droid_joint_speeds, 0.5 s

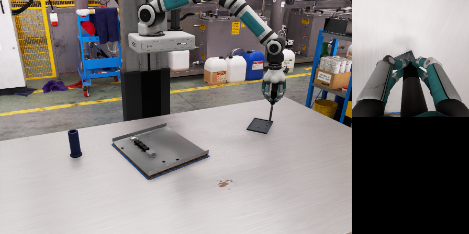R joints -40 63 68 3 45 75, 581 443 129, 3 7 -100, 79 -61 -2, 22, tips 0 -20 146, 19 -5 146, 11 15 147, -11 15 146, -19 -6 146. Torso joints 780. Base. Camera 1704 -527 650, -85 35 -40, 38 93 0

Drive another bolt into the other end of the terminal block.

[-0.06, -0.35, 0.71, -0.24, -0.74, 0.28, 0.84, 0.000, 0.000, 0.000, 0.000, 0.000, 0.000, 0.000, 0.000, 0.000, 0.000, 0.000, 0.000, 0.000, 0.000, 0.000, 0.000, 0.000, 0.000, 0.000]
